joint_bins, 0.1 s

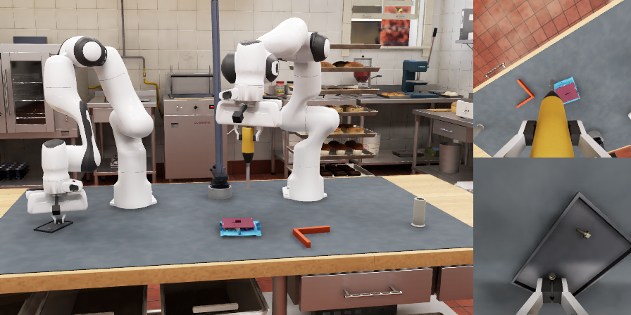R joints -64 19 3 160 -50 2 -17, 277 -612 15, -1 0 -100, 11 -99 0, 2. L joints 28 13 6 99 -2 66 4, 591 15 356, 4 -2 -100, -50 -87 0, 37. Camera 2123 -259 612, -97 15 -20, 15 99 0

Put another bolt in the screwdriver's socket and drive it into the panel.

128 128 128 128 128 128 128 0 128 128 128 128 128 128 128 85
